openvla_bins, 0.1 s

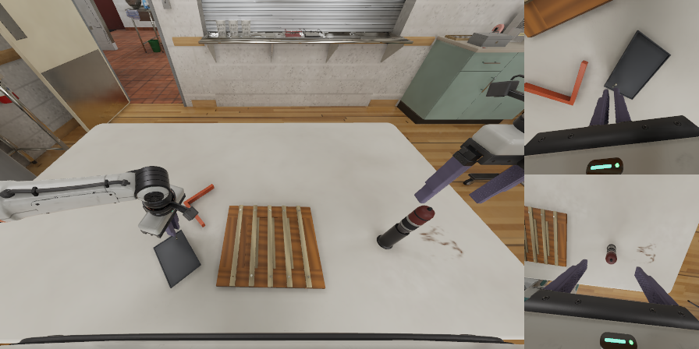R 413 47 382, 0 67 75, 100 0 0, 114. L -287 178 566, -22 61 76, -20 73 -65, 12. Base. Head 0 48. Camera 591, 0 -67 -74

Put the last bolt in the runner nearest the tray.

128 128 128 128 128 128 227 128 128 128 132 130 147 24 128 128 128 128 128
